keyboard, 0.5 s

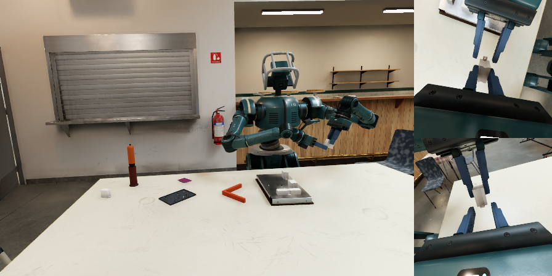R 570 277 1181, 90 42 7, 8 0 -100, 37. L 611 253 1184, -41 91 -3, -10 -1 99, 21. Base. Camera 467, -1 18 98, 100 4 0

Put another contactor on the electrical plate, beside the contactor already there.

R> a94 f10 w26 k9 q5 j14 z53 L> d42 f28 w9 i11 q29 l8 x10
